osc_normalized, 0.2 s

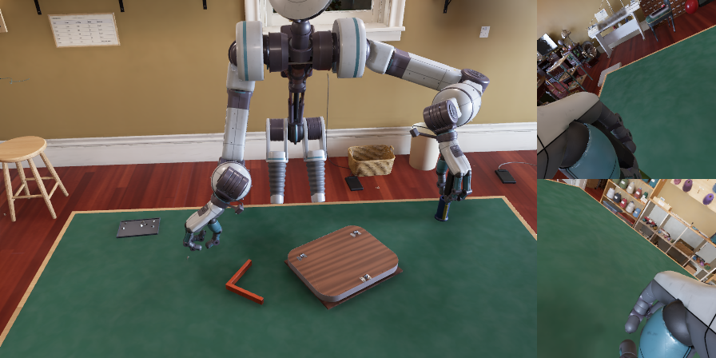R 638 -362 801, 3 -1 -100, 25 -97 2, 2, tips 24 42 133, 27 74 135, 9 54 92. L 602 442 967, 1 0 -100, -92 -39 0, 22, tips 24 -37 153, 33 -79 154, 8 -80 154. Base. Camera 1793 -144 1795, -85 0 -53, 2 100 -3

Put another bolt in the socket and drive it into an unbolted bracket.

[-0.048, -0.157, -0.047, 0.005, 0.001, -0.273, 0.96, 0.000, 0.000, 0.000, 0.000, 0.000, 0.000, 0.000, 0.000, 0.000, 0.000, 0.000, 0.000, 0.000, 0.000, 0.000, 0.88, 0.000, 0.000, 0.000, 0.000, 0.000, 0.000, 0.000, 0.000, 0.000, 0.000, 0.000, 0.000]
